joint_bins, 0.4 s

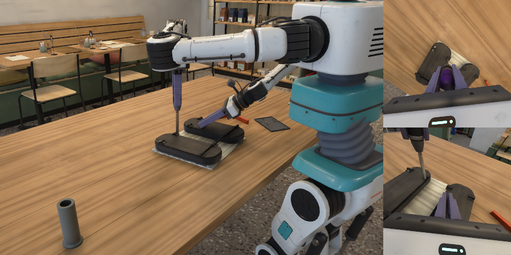R joints 71 2 -114 88 7 -44 -91, 488 183 60, 57 58 -58, 71 -71 0, 7. L joints 79 55 -77 97 84 -96 -73, 479 307 185, 0 1 -100, 92 -40 0, 32. Torso joints 382. Base. Camera -483 880 565, 76 -51 -40, -55 -83 0

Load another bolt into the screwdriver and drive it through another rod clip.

128 128 128 128 128 128 128 17 128 128 128 128 128 128 128 0 128 128 128 128
